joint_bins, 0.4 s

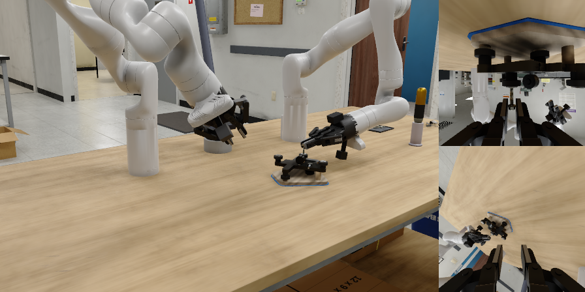R joints -54 55 -59 86 2 76 152, 480 -326 962, -18 69 -70, -56 -66 -50, 26. L joints 2 60 5 115 -73 80 -3, 375 55 857, -26 -93 -28, 96 -27 1, 10. Camera 1216 -934 1189, -76 59 -26, 61 79 0

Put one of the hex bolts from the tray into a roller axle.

128 128 128 128 128 128 128 78 128 132 127 127 127 127 131 0
